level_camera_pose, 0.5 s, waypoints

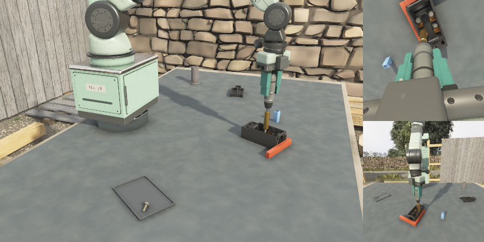R 275 305 940, 0 100 1, -87 1 -50, 31. Camera 476, 0 40 92, 100 1 0
R569576485500600501413501450031

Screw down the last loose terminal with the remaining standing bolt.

R569577485500600501413501450021
